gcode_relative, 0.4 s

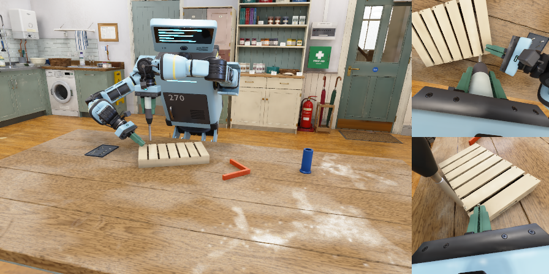R 494 -94 56, -1 79 -61, 100 1 0, 2. L 458 -67 207, -1 -1 -100, 1 -100 1, 35. Base. Camera 1623 489 491, -93 -22 -31, -24 97 2

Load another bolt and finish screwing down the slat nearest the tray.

T1 G91 G1 X2.0 Y-48.0 Z10.2 A0.0 B0.0 C0.0 S0.0
T2 G91 G1 X19.3 Y-3.5 Z9.3 A-14.4 B-0.1 C0.0 S25.4
